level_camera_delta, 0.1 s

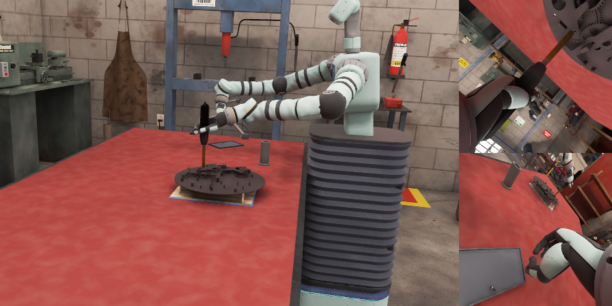R -21 407 2086, 0 100 0, -17 0 -99, 1, tips 15 29 90, 16 49 92, 6 36 62. L -95 300 1447, -63 17 -76, 72 -24 -65, 0, tips 20 -59 96, 16 -61 105, 4 -32 103. Base. Camera 501, 1 25 97, 100 -5 0

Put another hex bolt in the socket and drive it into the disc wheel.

R500500500500500500501t500500500i500500500m500501500 L500502499499500500500t502487490i501513497m500501499 B500500500
